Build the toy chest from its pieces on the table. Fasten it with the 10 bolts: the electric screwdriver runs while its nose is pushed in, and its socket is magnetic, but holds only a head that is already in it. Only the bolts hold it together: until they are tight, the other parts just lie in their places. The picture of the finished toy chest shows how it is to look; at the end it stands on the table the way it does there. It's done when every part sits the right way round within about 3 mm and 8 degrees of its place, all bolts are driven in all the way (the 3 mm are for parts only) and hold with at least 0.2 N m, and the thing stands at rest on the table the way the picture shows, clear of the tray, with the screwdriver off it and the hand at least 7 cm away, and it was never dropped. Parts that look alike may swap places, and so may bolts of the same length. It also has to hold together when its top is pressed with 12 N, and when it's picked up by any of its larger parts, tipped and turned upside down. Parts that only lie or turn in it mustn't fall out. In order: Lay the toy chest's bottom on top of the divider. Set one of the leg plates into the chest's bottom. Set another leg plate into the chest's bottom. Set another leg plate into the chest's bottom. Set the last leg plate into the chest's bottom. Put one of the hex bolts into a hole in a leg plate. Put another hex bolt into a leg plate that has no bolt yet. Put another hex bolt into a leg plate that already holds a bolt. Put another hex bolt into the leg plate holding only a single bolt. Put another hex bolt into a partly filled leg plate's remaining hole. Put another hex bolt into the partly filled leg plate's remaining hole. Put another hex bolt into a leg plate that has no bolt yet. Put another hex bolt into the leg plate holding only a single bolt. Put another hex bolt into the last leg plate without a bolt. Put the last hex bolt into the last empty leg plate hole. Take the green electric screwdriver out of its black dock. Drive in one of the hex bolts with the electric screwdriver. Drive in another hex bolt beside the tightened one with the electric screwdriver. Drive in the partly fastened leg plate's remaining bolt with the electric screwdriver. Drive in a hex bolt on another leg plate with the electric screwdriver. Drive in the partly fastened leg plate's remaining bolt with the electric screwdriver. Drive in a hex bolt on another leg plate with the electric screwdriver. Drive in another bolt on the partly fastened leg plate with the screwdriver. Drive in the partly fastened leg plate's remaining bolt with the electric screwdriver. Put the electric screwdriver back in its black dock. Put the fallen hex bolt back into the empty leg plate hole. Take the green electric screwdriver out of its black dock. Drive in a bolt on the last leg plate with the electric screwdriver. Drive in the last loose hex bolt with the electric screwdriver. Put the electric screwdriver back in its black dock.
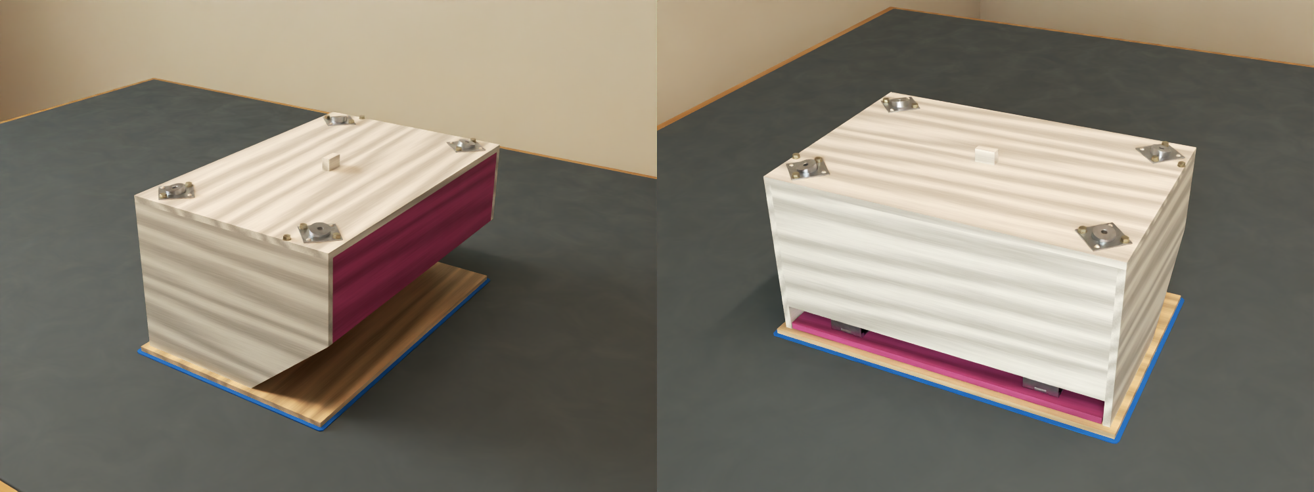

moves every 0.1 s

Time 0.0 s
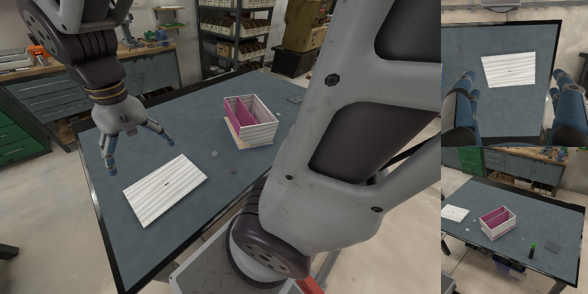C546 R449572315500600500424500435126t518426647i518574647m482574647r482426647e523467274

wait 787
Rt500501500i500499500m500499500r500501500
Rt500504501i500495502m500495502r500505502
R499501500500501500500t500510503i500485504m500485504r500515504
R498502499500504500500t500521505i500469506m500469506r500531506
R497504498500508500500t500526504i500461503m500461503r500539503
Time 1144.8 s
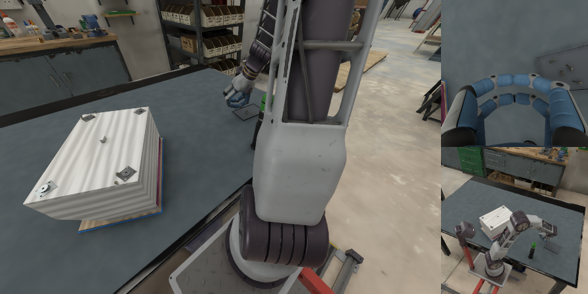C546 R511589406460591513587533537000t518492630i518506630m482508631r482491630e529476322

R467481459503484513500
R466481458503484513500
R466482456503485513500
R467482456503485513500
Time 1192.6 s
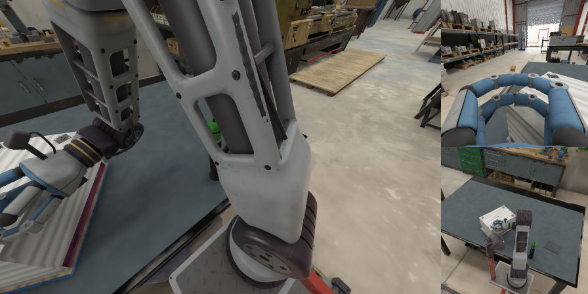C546 R414558264453506412412501548000t518493630i518504629m482507630r482493630e490475294

R519499526510500495500
R524504532512500494500
R528508537513500493500
R529511539513500493500
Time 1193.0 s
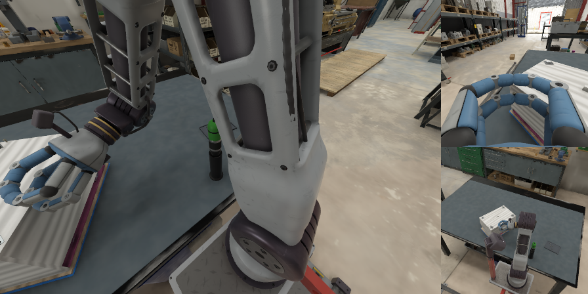C546 R423560276454523415412501548000t518493630i518504629m482507630r482493630e500472294

R531512540513500493500
R531512540512499493500
R531512539512499493500
R530514539512499493500
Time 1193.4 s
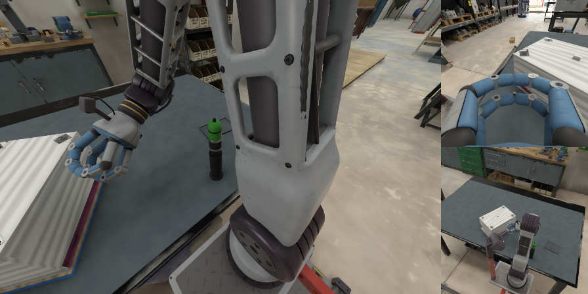C546 R436565292457541420412501548000t518493630i518504629m482506630r482493630e507470295

R530514540512500494500
R529514541512500494500
R528515540512499494500
R528517540512499494500
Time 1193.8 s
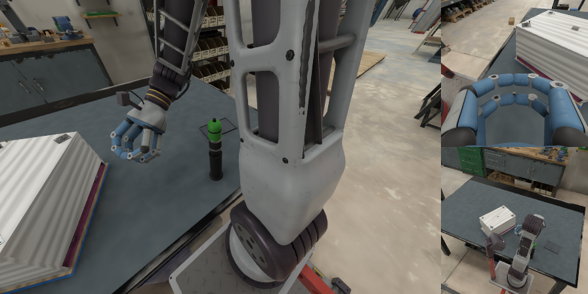C546 R448571309461557428412500548000t518493630i518504629m482506630r482493630e511470297

R528518540511500494500
R529517540511500493500
R528518540512499493500
R528518540512499494500
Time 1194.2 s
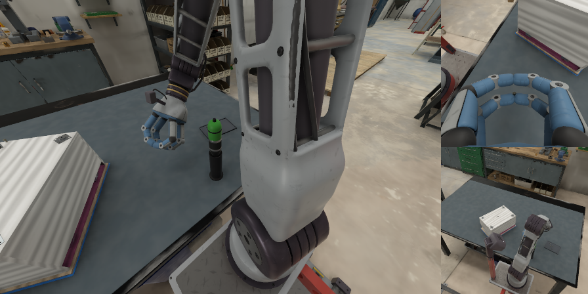C546 R460578325466570437412501548000t518493630i518504629m482506630r482493629e513471302

R529518540511500494500
R530517539511500494500
R530517539512500494500
R529517540512499494500
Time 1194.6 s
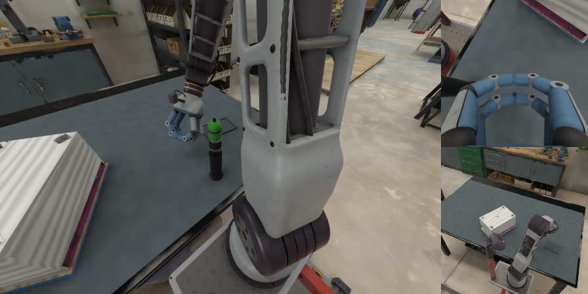C546 R472585341472581449412500548000t518493630i518504629m482506630r482493629e515472307

R528518540512499493500
R528519540512500493500
R529519539512500494500
R530520541512500494500
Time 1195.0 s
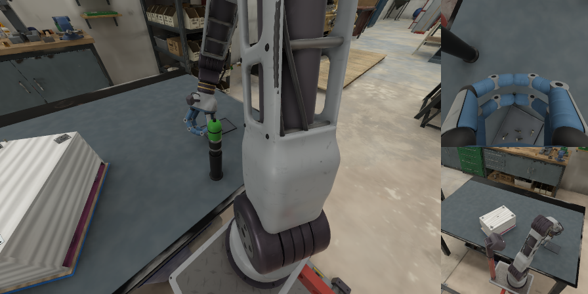C546 R484593357479590462412500548000t518493630i518504629m482506630r482493629e516474312

R530520540512499493500
R529520540512500493500m500498499
R527519537512500494500
R524519534512500494500
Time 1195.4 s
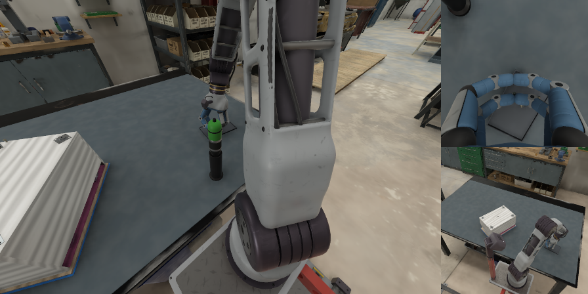C546 R496601374487596477412500548000t518493630i518504629m482506630r482493629e518477319

R520516528510499494500
R516514523508500495500
R511511516506500497500
R507509510
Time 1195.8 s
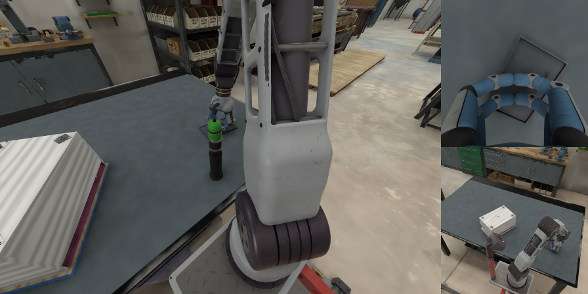C546 R503606383493599488412500548000t518493630i518504629m482506630r482493629e519479323

R503506504
R501505502
R500504500
R499503500
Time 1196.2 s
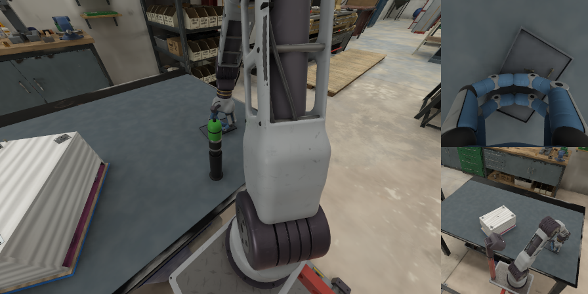C546 R504609385494599489412500548000t518493630i518504629m482506630r482493629e519480325

hold
hold
hold
hold
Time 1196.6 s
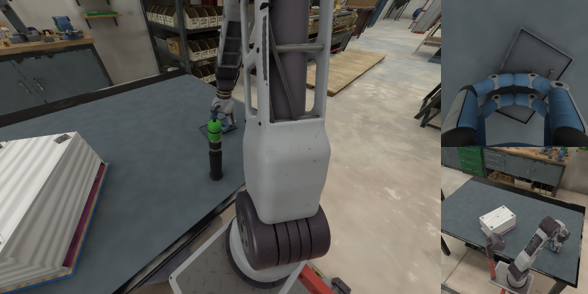C546 R504609385494599489412500548000t518493630i518504629m482506630r482493629e519480325

hold
hold
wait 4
Rt500499500i500501500m500499500r500501500
Rt500497501i500504501m500502501r500498501
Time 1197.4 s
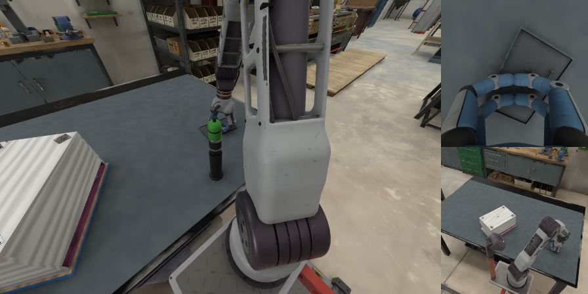C546 R504609385494599489412500548000t518493630i518505629m482506630r482493630e519480325

Rt500496501i500506501m500505501r500496501
Rt500496501i500506501
hold
hold
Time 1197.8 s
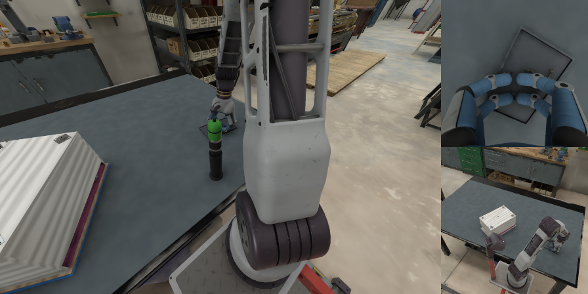C546 R504609385494599489412500548006t518489631i518511630m482511631r482489631e519480325

hold
hold
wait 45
R500499500
R500496500
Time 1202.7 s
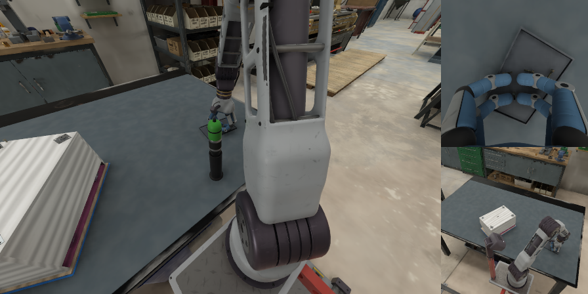C546 R504609385494599489412500548007t518488631i518512630m482511631r482489631e519480325

R500492500
R499490500
R499491499501500500500
R499493498501500499500t500501500i500499500
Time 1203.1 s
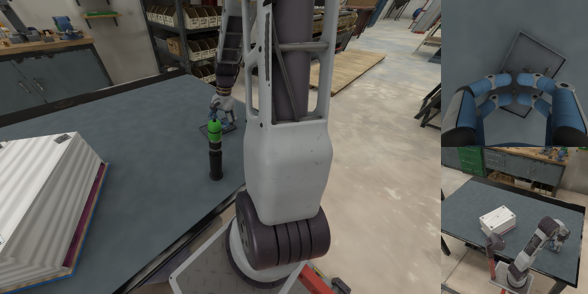C546 R504605384494599490412499548007t518488631i518511630m482511631r482489631e519479323

R499498497501500499500
R498502497
R499504498
R500504499
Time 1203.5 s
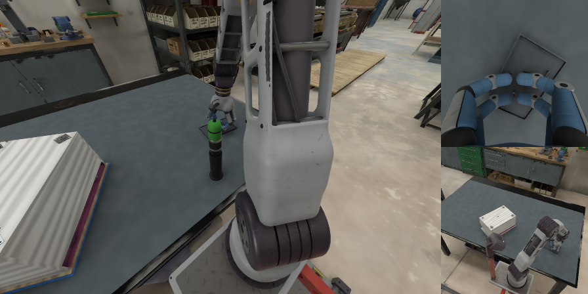C546 R503606384494599490412500548005t518489631i518511630m482511631r482489631e519478322

hold
hold
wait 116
R500501500
R500502500500499500500
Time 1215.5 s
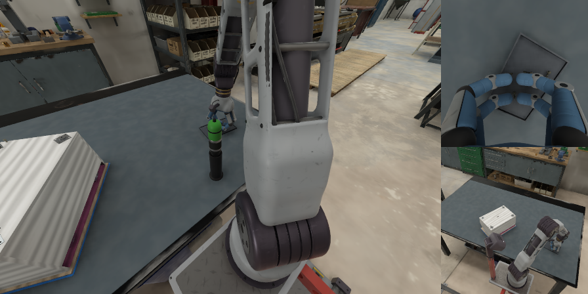C546 R503606384494599490412500548005t518489631i518511630m482511631r482489631e519479322

R500504500
R500505499500498500500
R501505499
R501505500
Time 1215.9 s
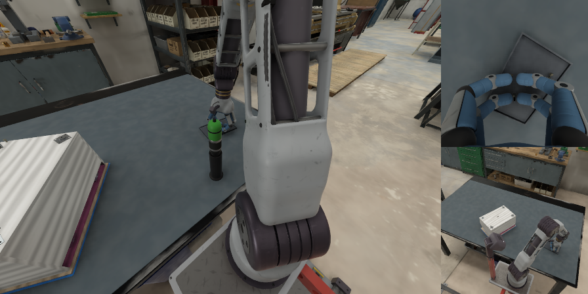C546 R503608383495599490411500546005t518489631i518511630m482511631r482489631e518479323

R501504500
hold
hold
hold
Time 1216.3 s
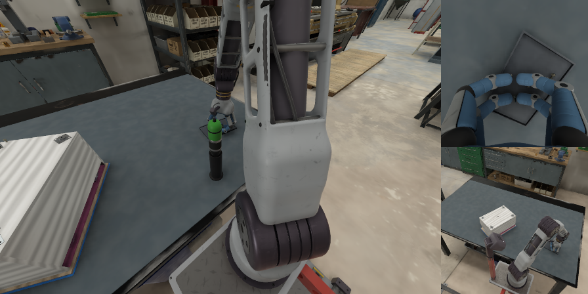C546 R504609383495599490411500546005t518489631i518511630m482511631r482489631e518480324

hold
hold
hold
hold
hold
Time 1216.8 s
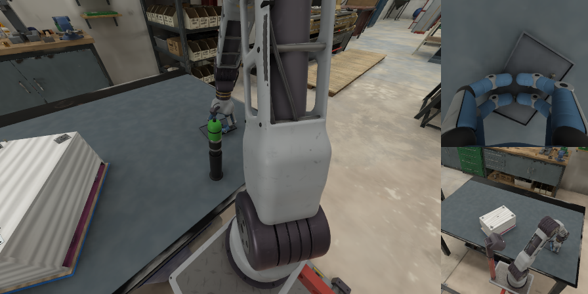C546 R504609383495599490411500546005t518489631i518511630m482511631r482489631e518480324

hold
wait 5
Rt500499500
hold
hold
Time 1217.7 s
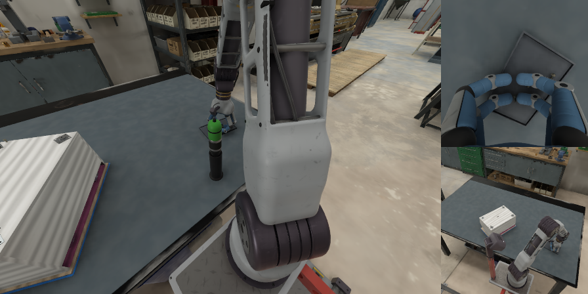C546 R504609383495599490411500546006t518489631i518511630m482511631r482489631e518480324

hold
hold
hold
hold
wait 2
